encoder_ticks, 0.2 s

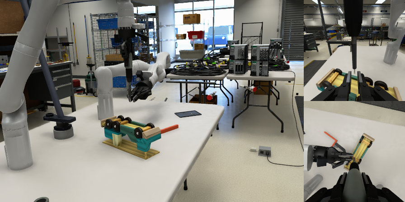R joints 38 26 -11 57 4 98 -37, 411 10 398, -1 0 -100, 17 -98 0, 35. L joints -48 84 -85 124 26 15 64, 410 43 223, 0 -97 -25, -100 0 0, 14. Camera 989 -1062 509, -39 89 -24, 92 39 -4
2480,2340,1926,2699,2098,3162,1626,35,1507,3002,1085,3457,2348,2222,2779,14

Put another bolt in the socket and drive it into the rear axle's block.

2481,2340,1926,2697,2099,3164,1626,25,1452,3016,1058,3446,2345,2295,2795,14
